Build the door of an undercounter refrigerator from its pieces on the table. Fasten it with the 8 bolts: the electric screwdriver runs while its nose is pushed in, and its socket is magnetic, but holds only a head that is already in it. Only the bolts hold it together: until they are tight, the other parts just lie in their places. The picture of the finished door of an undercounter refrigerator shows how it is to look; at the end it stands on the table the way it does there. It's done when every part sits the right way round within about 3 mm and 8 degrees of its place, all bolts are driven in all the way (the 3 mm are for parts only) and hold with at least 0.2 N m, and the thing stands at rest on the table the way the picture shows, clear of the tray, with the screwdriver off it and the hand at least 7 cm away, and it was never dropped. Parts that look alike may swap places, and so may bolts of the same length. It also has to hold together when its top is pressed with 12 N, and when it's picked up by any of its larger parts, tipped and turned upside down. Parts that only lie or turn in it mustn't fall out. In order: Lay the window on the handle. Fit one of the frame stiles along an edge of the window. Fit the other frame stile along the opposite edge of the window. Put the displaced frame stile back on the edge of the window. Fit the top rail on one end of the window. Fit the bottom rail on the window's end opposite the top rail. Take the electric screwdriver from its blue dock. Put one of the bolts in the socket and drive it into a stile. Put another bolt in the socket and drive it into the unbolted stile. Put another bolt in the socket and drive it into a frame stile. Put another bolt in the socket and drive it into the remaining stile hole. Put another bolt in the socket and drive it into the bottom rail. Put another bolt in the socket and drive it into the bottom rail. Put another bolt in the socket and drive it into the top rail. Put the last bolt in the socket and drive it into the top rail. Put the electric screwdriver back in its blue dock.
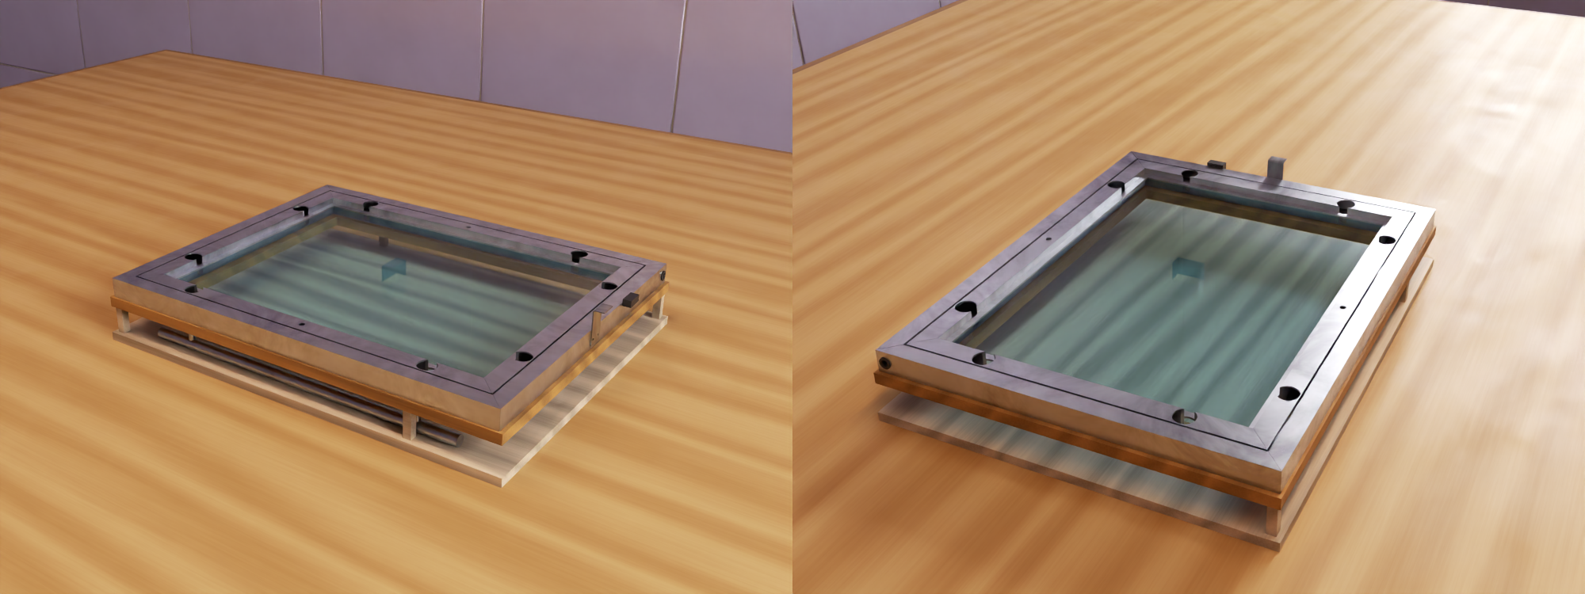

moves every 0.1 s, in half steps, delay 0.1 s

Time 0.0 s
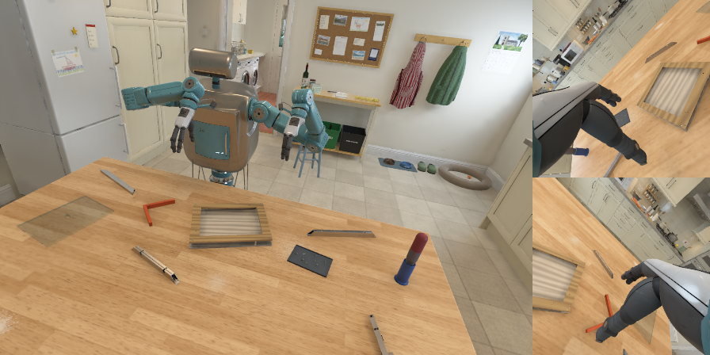C529 R432611500500600500472500404096t515488623i521606624m504606625e371583544 L533610503501600499528501596096t515512623i521394624m504394625e574616556

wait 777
B500499499
B499491496
B498478491
B497463486
B496452481
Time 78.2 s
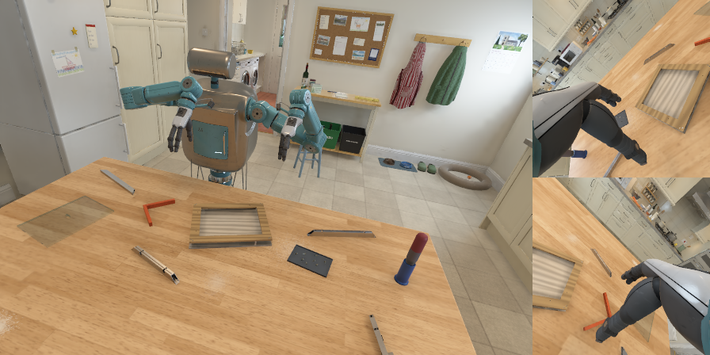C529 R425611503499600500470500405096t515488623i521606624m504606625e361583549 L525611503500600499530501596096t515512623i521394624m504394625e564616556

B495445478
B494443476
B495445477
B496451480
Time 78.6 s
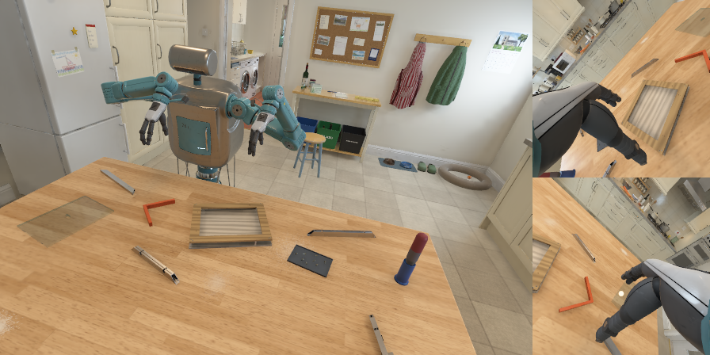C529 R393611515500600500464500407096t515488623i521606624m504606625e333583566 L494610508501600499536501593096t515512623i521394624m504394625e536616558

B496461484
B497474489
B499489495
B501493497
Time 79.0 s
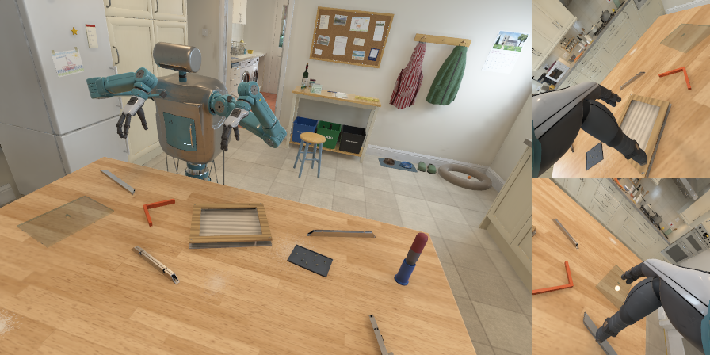C529 R374611524500600500460500408096t515488623i521606624m504606625e319583575 L474610513501600499540501592096t515512623i521394624m504394625e522616560

B504484493
B506468487
B508455481
B509447478
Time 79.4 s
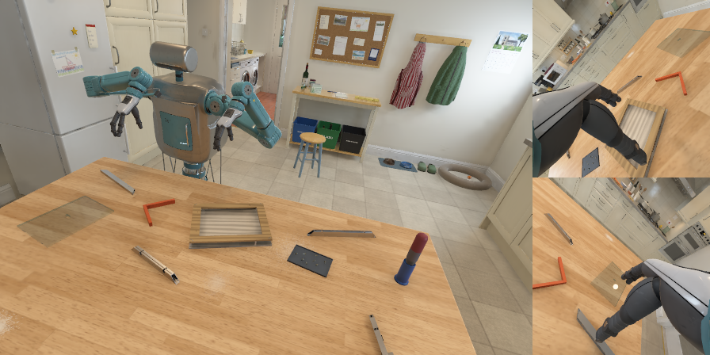C529 R362611527499600500457500410096t515488623i521606624m504606625e305583581 L462611513500600499543501590096t515512623i521394624m504394625e507616559

B510443477
B509444478
B508450479
B507460483
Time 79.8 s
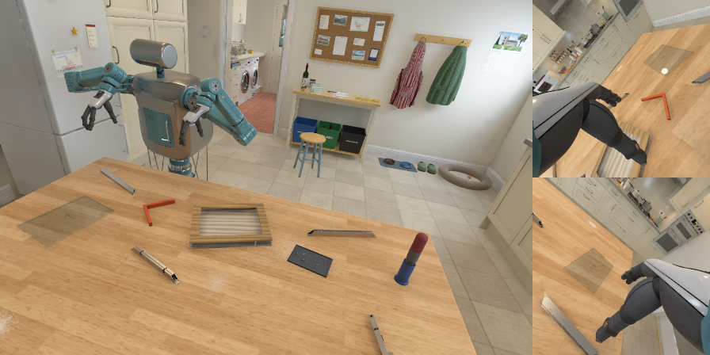C529 R329611538500600500451500413096t515488623i521606624m504606625e277583596 L428610517501600499549501587096t515512623i521394624m504394625e477616559

B505473488
B502487495
hold
hold
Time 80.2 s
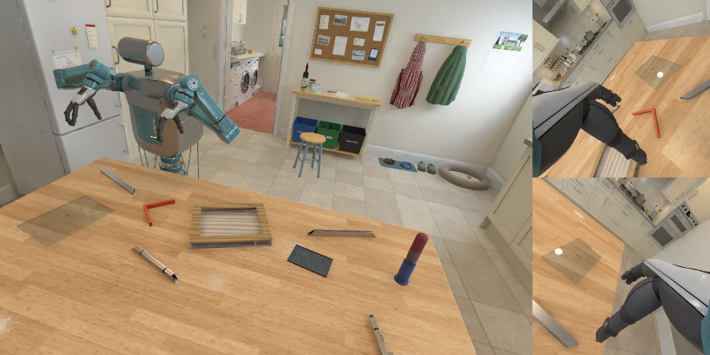C529 R316611543500600500448500414096t515488623i521606624m504606625e269583600 L414610519501600499552501586096t515512623i521394624m504394625e468616560

hold
hold
hold
hold
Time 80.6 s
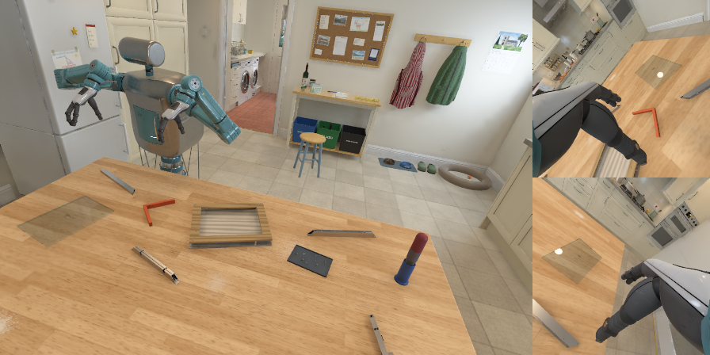C529 R317611543500600500448500414096t515488623i521606624m504606625e269583600 L415610519500600499551501586096t515512623i521394624m504394625e468616560

hold
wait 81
Li499500500m500505500
Li497500500m500529496
Li495500500m501554477
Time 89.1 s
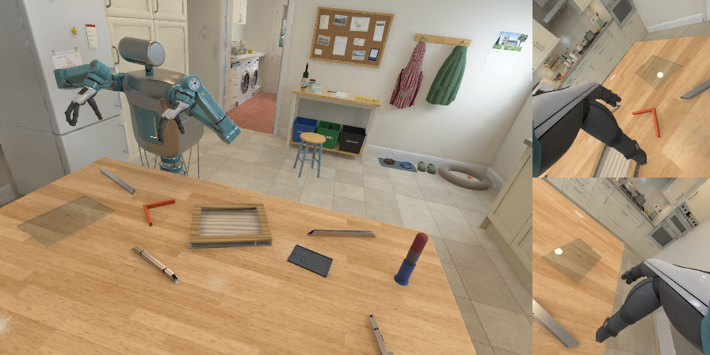C529 R317611543500600500448500414096t515488623i521606624m504606625e269583600 L415610519500600499551501586096t515512623i520394624m504402625e468616560

Li495500500m502554460
Lm502533455
Lm501512470
Lm500501488
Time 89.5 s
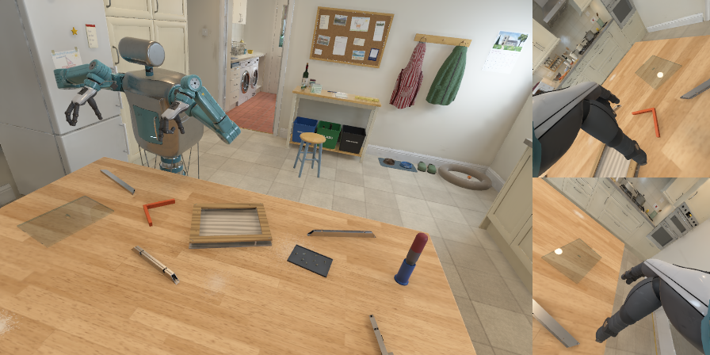C529 R317611543500600500448500414096t515488623i521606624m504606625e269583600 L415610519500600499551501586072t515512623i515395624m506456579e468616560

Lm500500496
Lm500500498
hold
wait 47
Le493506495
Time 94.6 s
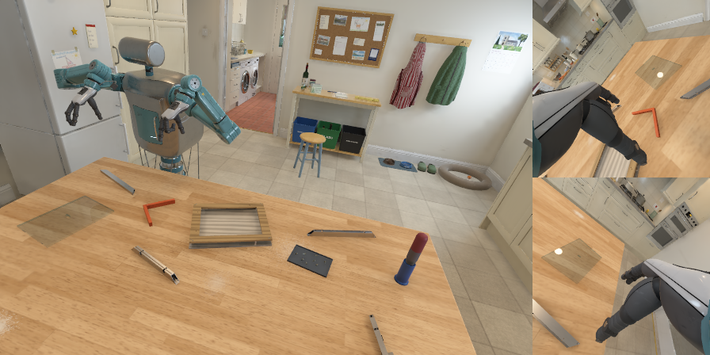C529 R317611543500600500448500414096t515488623i521606624m504606625e269583600 L415610519500600499551501586072t515512623i515395624m506456574e468616560

Le487512489
Le484516486
R496502502 L496504497t500495502i500510502
R488502507500498500500e485494510 L487508493t500490502i500516501
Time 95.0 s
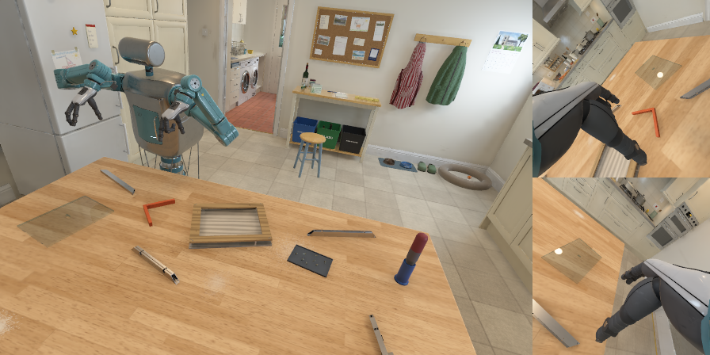C529 R317611543500600500448500414096t515488623i521606624m504606625e269583600 L415611519500600499551501586070t515512623i515397624m506456574e466619557

R473508514500494500500e467488524 L475518486t500489501i500516497
R455514522500492500500e447480542 L457530475t500489500i500512491
R438518533500490500500e432486554 L442540467498498501500t500491496i500511484
R427522541500488500500 L430548462t500490491i501511486e507468492
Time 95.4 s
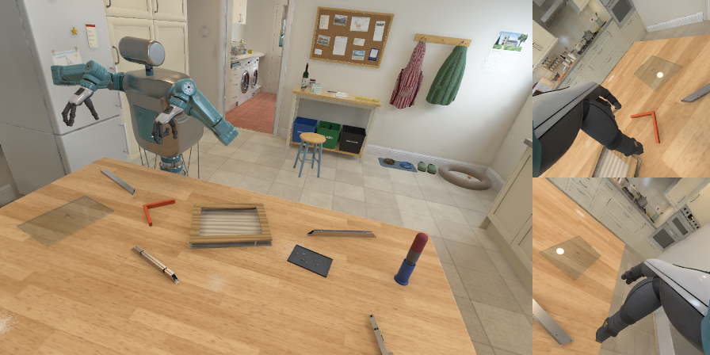C529 R308614547499600500453500412096t515488623i521606624m504606625e259580608 L407617514501600499551501586045t515497624i515417616m506456574e466617557

R423522543502486499500 L425548461t500487483i501510491
R428518540502486499500 L431546464i501510497e501448484
R434518537500488500500 L440546464497500504500t501489490i501506499e475498470
R430518535500488500500 L436550459t501490496i501505500e448548457
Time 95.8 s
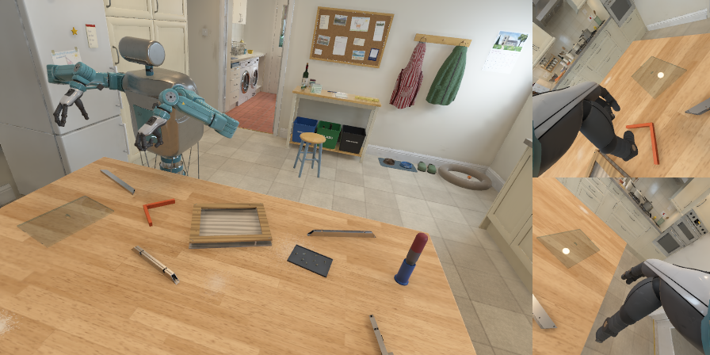C529 R293618556499600500462500407096t515488623i521606624m504606625e245584623 L393627506501600498551501586026t516484608i517430608m506456574e465609553

R426522539502486499500 L425554456497498504500t501490499i500504500
R420522545502486499500e455536590 L420556456t500500499i500501500
R420520549500486500500 L422556455t500499499i501505498m500500498
R419522548500486500500 L424556454t501494497i502510495m500500497
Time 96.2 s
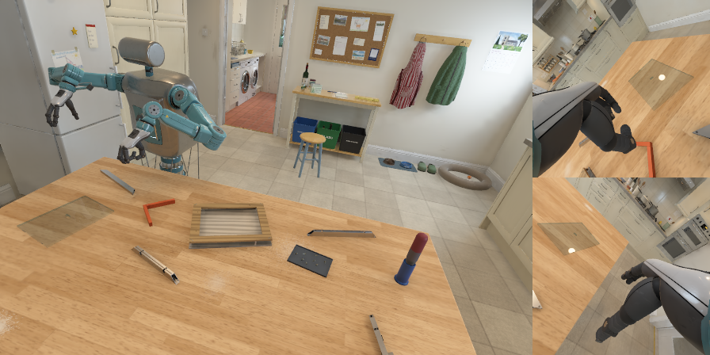C529 R276622565500600500472500404096t515488623i521606624m504606625e235591642 L376639497499600498550502587018t517478606i517433607m506456574e449622543

R420522545500486500500 L426556453496500500500t501487496i503514494m500500497
R418524546500486500500 L425556456i502510497m500500497
R416524547500486500500 L426558458496498502500t500502502i498492504m500500503
R423524543500486500500 L426558458t500506503m500500502
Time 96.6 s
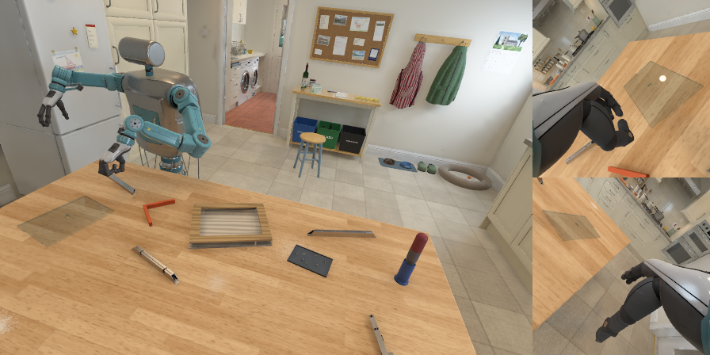C529 R257628577500600500484500401096t515488623i521606624m504606625e231595664 L358652486499600496550504587005t517468604i519440605m506457572e433630539

R436518536500488500500 L426558455t500506503i498490504
R454512524500492500500 L426556453m500500502
R470508516500496500500 L424556454496498502500
R484504508 L422556455m500500501
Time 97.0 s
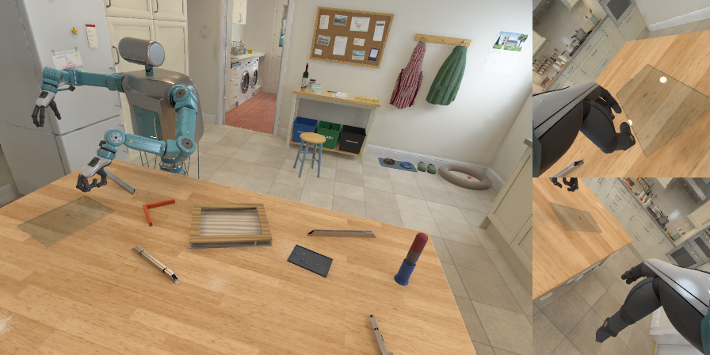C529 R249630581500600500489500401096t515488623i521606624m504606625e232596674 L344662478499600496549504587012t518472606i518434608m506457574e416633537

R493502504 L424558454
L432554457
R500500500501498502500 L442546463496498502500
L458534472
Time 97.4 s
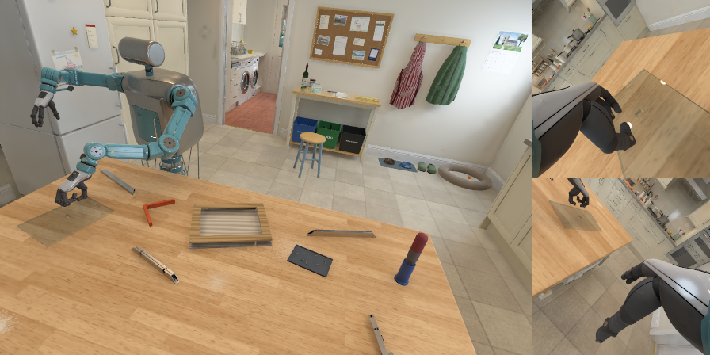C529 R248631582499600500490500401096t515488623i521606624m504606625e232596675 L328674469499600495549505587012t518472606i518434608m506457574e398632537

R502500499500500500500 L473526483
L488514490
R500500500
hold
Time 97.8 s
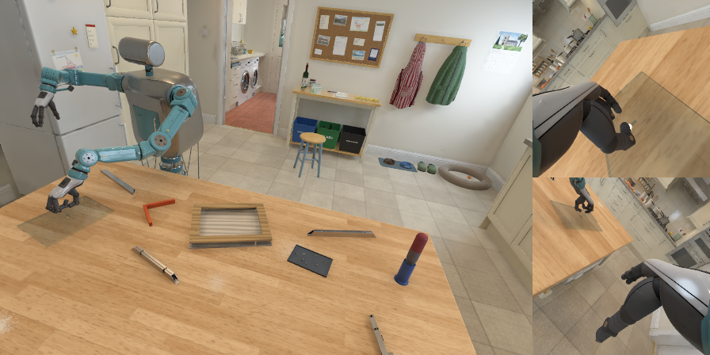C529 R248631582499600500490500401096t515488623i521606624m504606625e232596675 L325676467498600494548506587012t518472606i518434608m506457574e392630538

L502502499
hold
hold
hold
hold
L500500500
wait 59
L498506501
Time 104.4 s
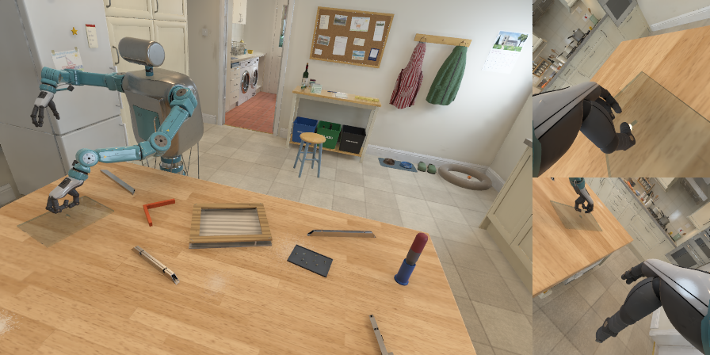C529 R248630582499600500490500401096t515488623i521606624m504606625e232596675 L325677467498600494548506587012t518472606i518434608m506457574e392631538

L498514501
L499524503
L499532503
L499534503501500502500
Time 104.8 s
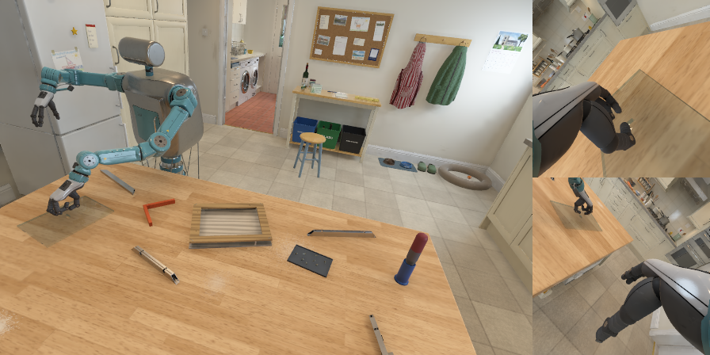C529 R248630582499600500490500401096t515488623i521606624m504606625e232596675 L325681467498600494548506587012t518472606i518434608m506457574e391632539

L501532502
L500522500
L500516500
L498510501
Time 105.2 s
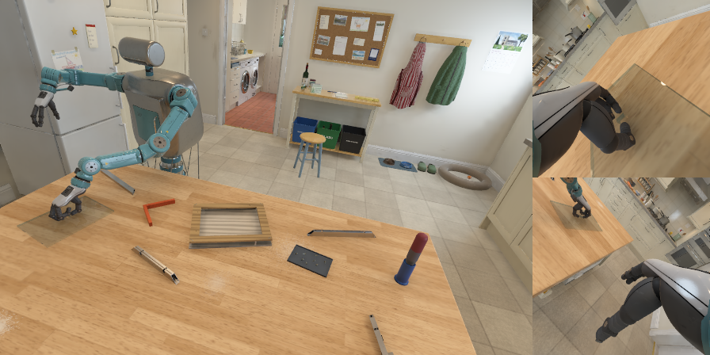C529 R248630582499600500490500401096t515488623i521606624m504606625e232596675 L325686467497600494548506587012t517472606i518434608m506457574e390633540

L500508500
hold
Lt500501501
Lt500498501i500503500
Lt500496501i500505500
hold
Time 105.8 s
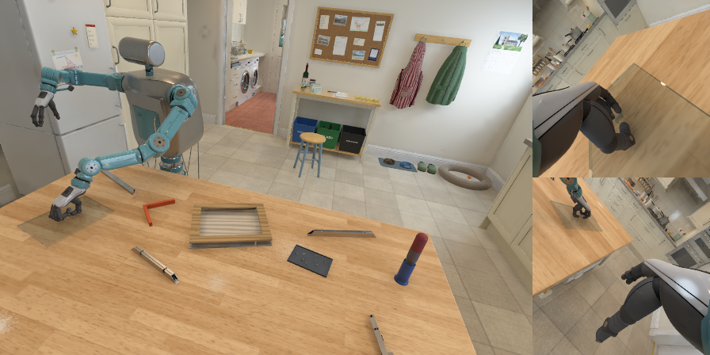C529 R248630582499600500490500401096t515488623i521606624m504606625e232596675 L325686468497600494548506587011t517472606i518435608m506457574e390633540

Li501505500
Lt501498501i501505500
Lt501498501i501505500
Lt500498501i500505500
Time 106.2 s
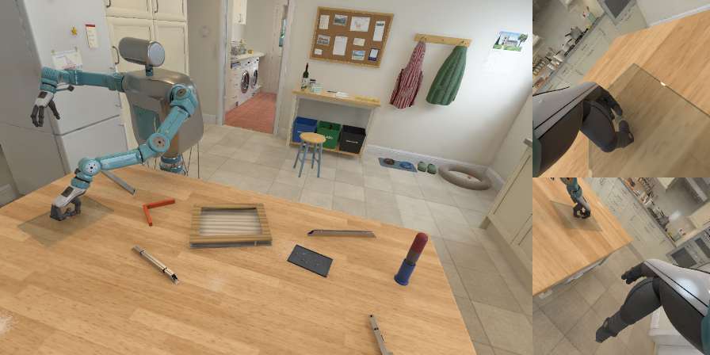C529 R248630582499600500490500401096t515488623i521606624m504606625e232596675 L325686467497600494548506587003t517468606i519442608m506457574e390633540

Lt500497500i500505500
Lt500497500i500505500
Lt500497500i500499500
Lt500501500i500501500
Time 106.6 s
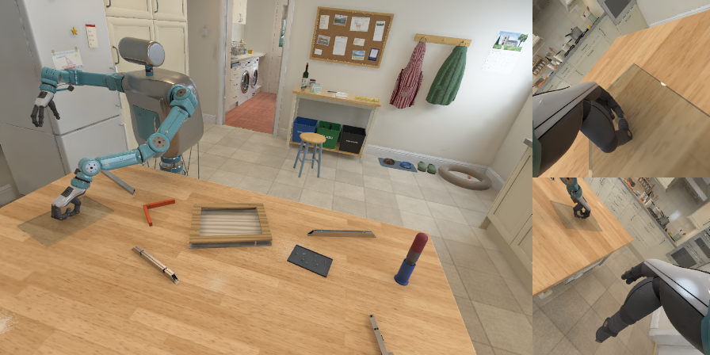C529 R248630582499600500490500401096t515488623i521606624m504606625e232596675 L325686467497600494548506587000t517465606i519444607m506457574e390633540

Lt501496498i501506497m500500498
Lt501491495i502511494m500500497
Lt502487493i503513492m500500497
Lm500500497
L501504502t501486493i502514492m500500497
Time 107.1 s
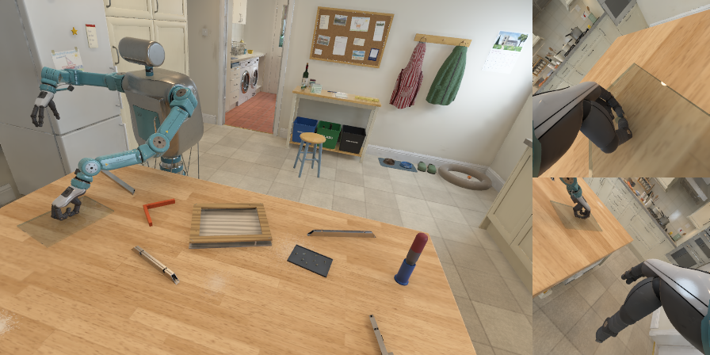C529 R248630582499600500490500401096t515488623i521606624m504606625e232596675 L325687467497600494548507587000t517464605i519445607m506457571e390633540

L501502502m500500497
L500500500m500500497
L500498500i503514491m500500497
L500494500t502486492m500500497
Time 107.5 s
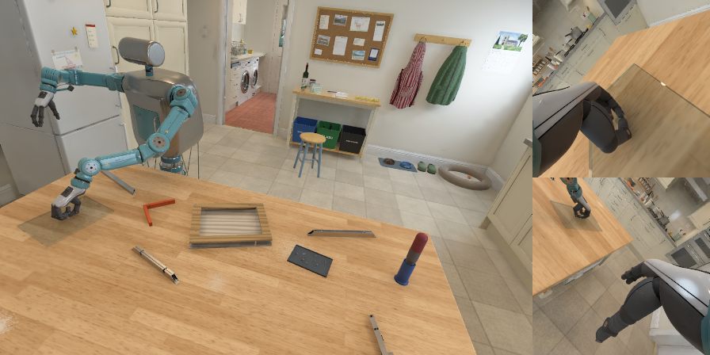C529 R248631582499600500490500401096t515488623i521606624m504606625e232596675 L325686467497600495548506587000t517464606i519446608m506456567e390633540

L500490500m500500497
L500484500
L500476500m500499498
L499468498i503514490
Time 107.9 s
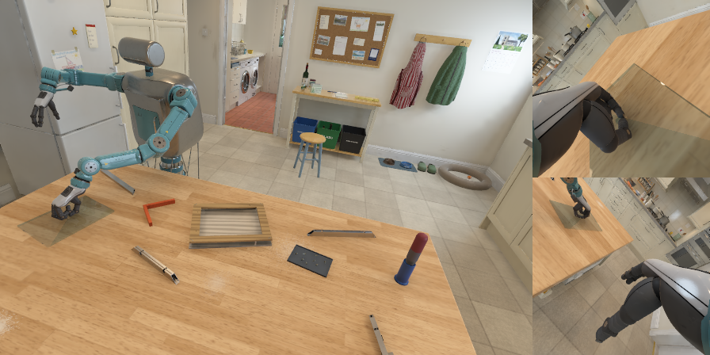C529 R248631581499600500490500401096t515488623i521606624m504606625e232596675 L325685467498600495548506587000t517464607i519446609m506456564e391633540

L497466499
L498464501m500499499
L500470500
L502478499
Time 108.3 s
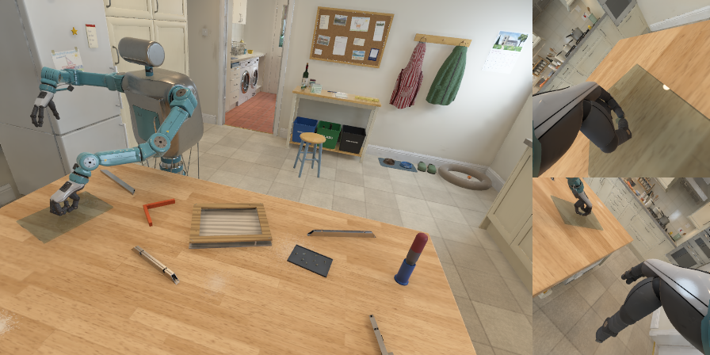C529 R248630581499600500490500401096t515488623i521606624m504606625e232596675 L325679467497600494548506587000t517464607i519446609m506455563e392632539

L501488502
hold
L500492500
hold
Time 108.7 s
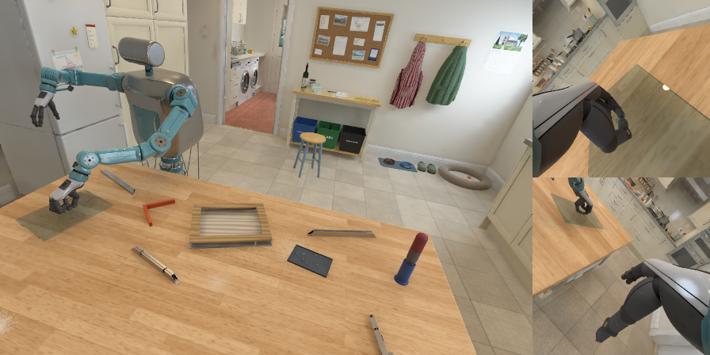C529 R248631581499600500490500401096t515488623i521606624m504606625e232596675 L325679467497600495548506587000t517464607i519446609m506455562e392632539

hold
hold
hold
hold
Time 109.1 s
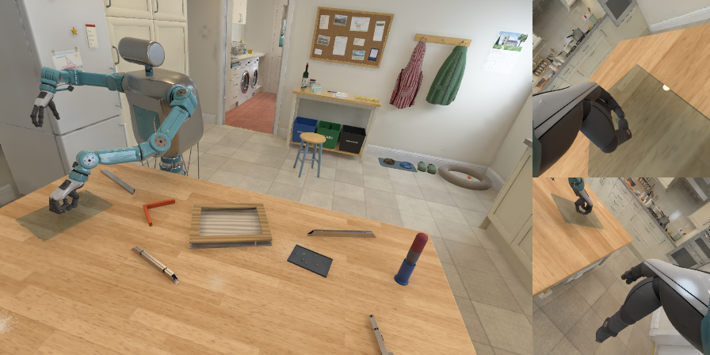C529 R248631581499600500490500401096t515488623i521606624m504606625e232596675 L325679467497600494548506587000t517464607i519446609m506455562e392632539

hold
hold
hold
hold
hold
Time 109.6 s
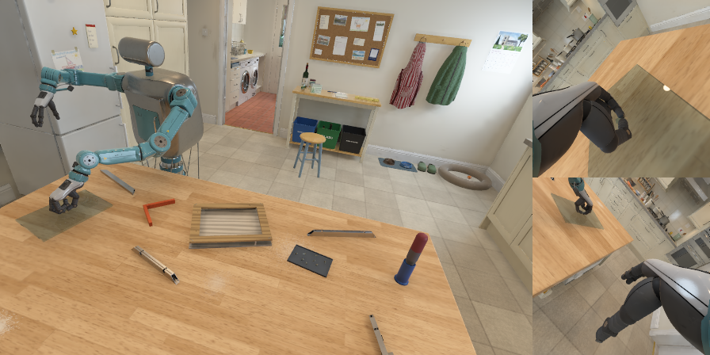C529 R248631581499600500490500401096t515488623i521606624m504606625e232596675 L325679467497600494548506587000t517464607i519446609m506455562e392632539

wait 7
Li503514489
hold
hold
E510496
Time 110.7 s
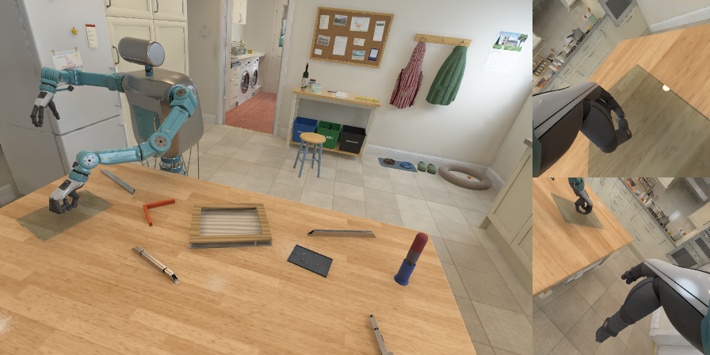C529 R248631581499600500490500401096t515488623i521606624m504606625e232596675 L325679467497600494548506587000t517464607i519446609m506455562e392632539

E533486
E565473
E598460
E624449
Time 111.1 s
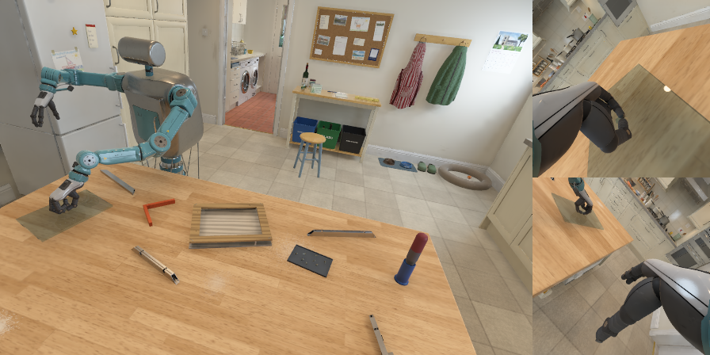C529 R248631581499600500490500401096t515488623i521606624m504606625e232596675 L325679467497600494548506587000t517464607i519446609m506455562e392632539

E640442
E645440
E638443
E619451
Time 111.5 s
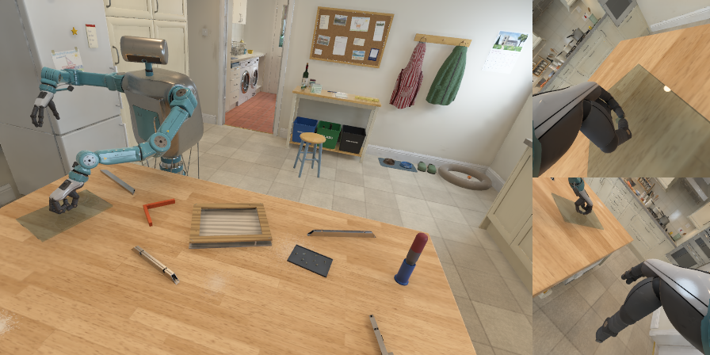C529 R248631581499600500490500401096t515488623i521606624m504606625e232596675 L325679467497600494548506587000t517464607i519446609m506455562e392632539

E590463
E554478
hold
hold
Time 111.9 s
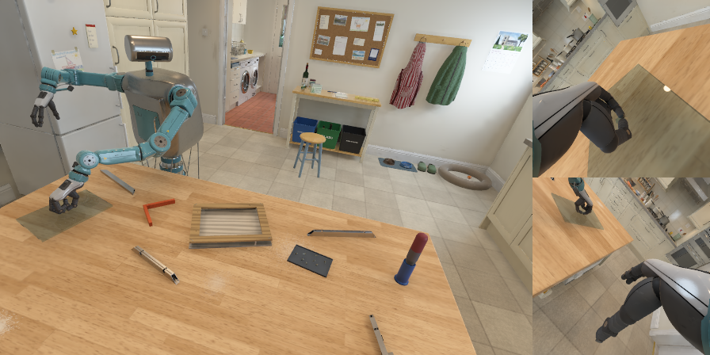C529 R248631581499600500490500401096t515488623i521606624m504606625e232596675 L325679467497600494548506587000t517464607i519446609m506455562e392632539

hold
hold
hold
hold
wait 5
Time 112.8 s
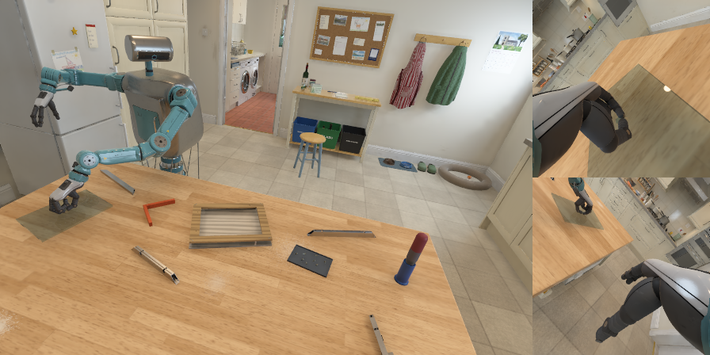C529 R248631581499600500490500401096t515488623i521606624m504606625e232596675 L325679467497600495548506587000t517464607i519446609m506455562e392632539

hold
hold
Lt503486492
hold
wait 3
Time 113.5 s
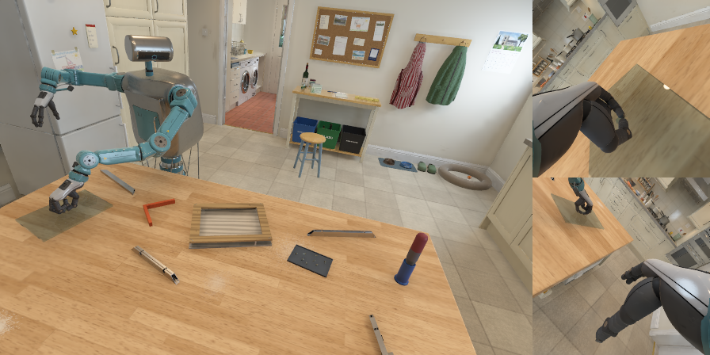C529 R248631581499600500490500401096t515488623i521606624m504606625e232596675 L325679467497600495548506587000t518464607i519446609m506455562e392632539

hold
Lt502486491
hold
hold
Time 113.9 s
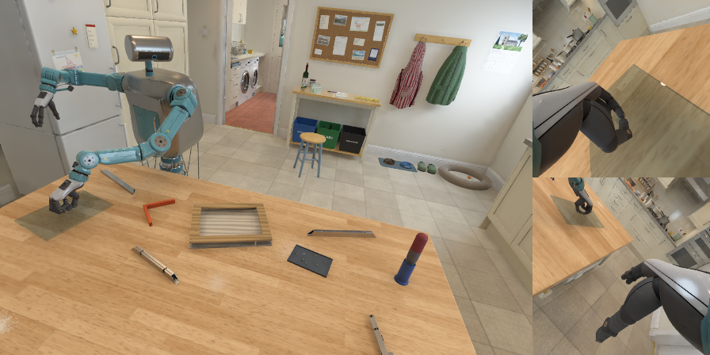C529 R248631581499600500490500401096t515488623i521606624m504606625e232596675 L325679467497600494548506587000t518464607i519446609m506455562e392632539

hold
hold
hold
hold
hold
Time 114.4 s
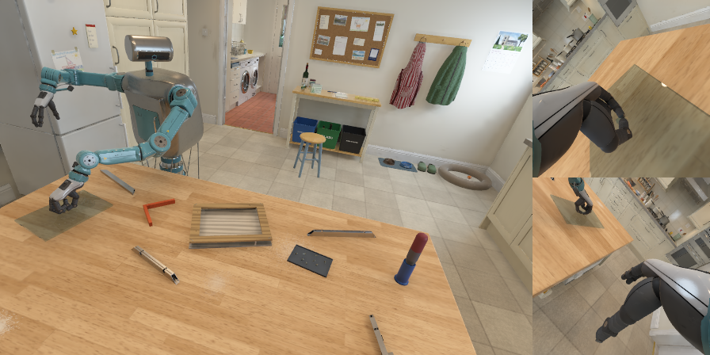C529 R248631581499600500490500401096t515488623i521606624m504606625e232596675 L325679467497600494548506587000t518464607i519446609m506455562e392632539

hold
hold
hold
hold
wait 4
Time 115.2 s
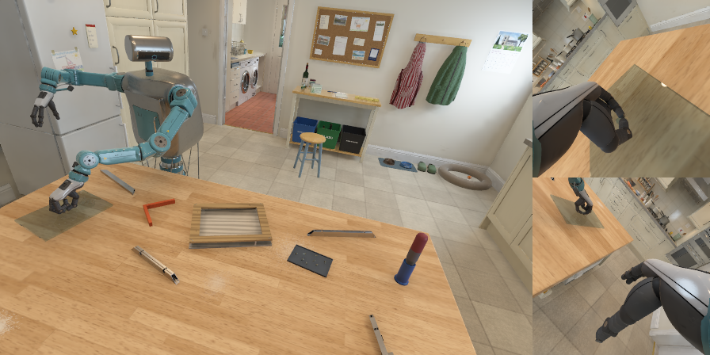C529 R248631581499600500490500401096t515488623i521606624m504606625e232596675 L325679467497600494548506587000t518464607i519446609m506455562e392632539

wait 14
L499492502
L499488502
L500482503
L502478501
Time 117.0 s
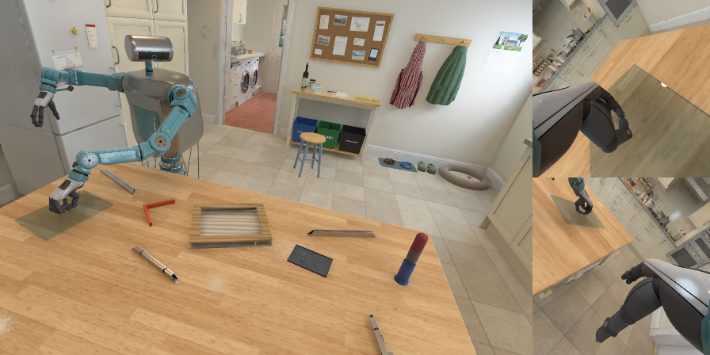C529 R248631581499600500490500401096t515488623i521606624m504606625e232596675 L325678467497600494548506587000t518464607i519446609m506455562e392631538

L504476501
L507474501500498500500
L514472501500494500500
L522472502500490500500
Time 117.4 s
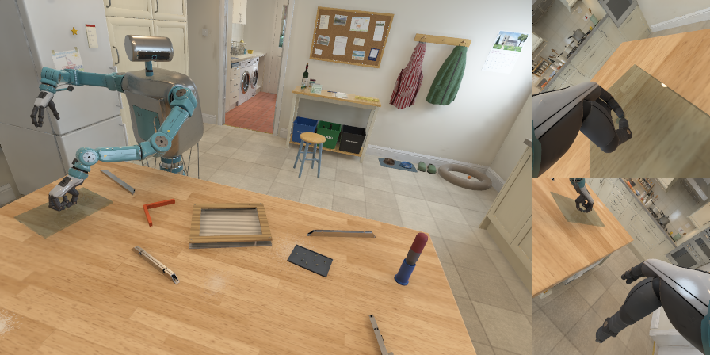C529 R248631581499600500490500401096t515488623i521606624m504606625e232596675 L326674467498600494547506588000t518464607i519446609m506455562e394631538

L530474501500488500500e528500494
L536476501500484500500
L543478502500482500500
L551482503500478500500
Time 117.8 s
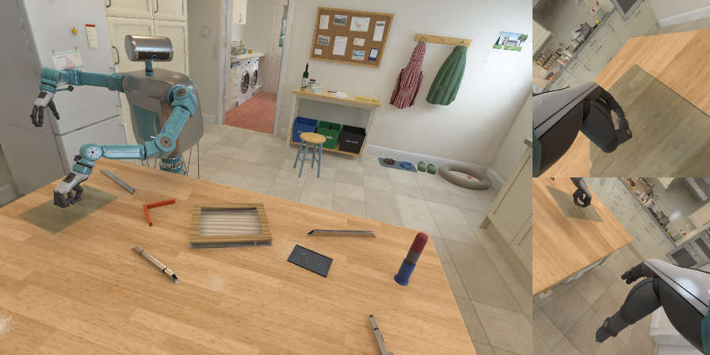C529 R248631581499600500490500401096t515488623i521606624m504606625e232596675 L332670467498600494538507592000t518464607i519446609m506455562e400632537

L563488502500474500500
L568492502500472500500
L571494504500472500500
L573494503500472500500
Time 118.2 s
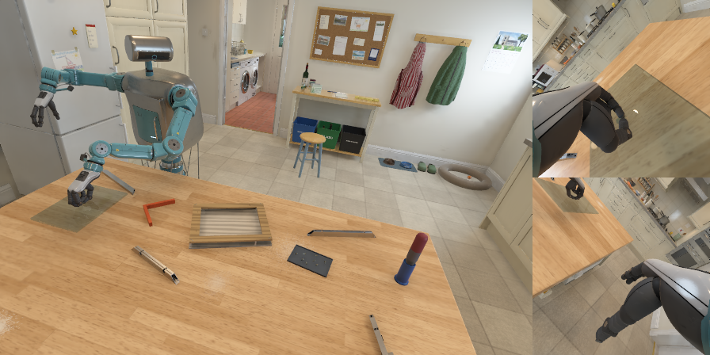C529 R248631581499600500490500401096t515488623i521606624m504606625e232596675 L346669468499600493520507598000t518464607i519446609m506455562e410635538

L573494503500470500500e545504506
L571494504500470500500
L571494504501470498500
L570496503503470500500
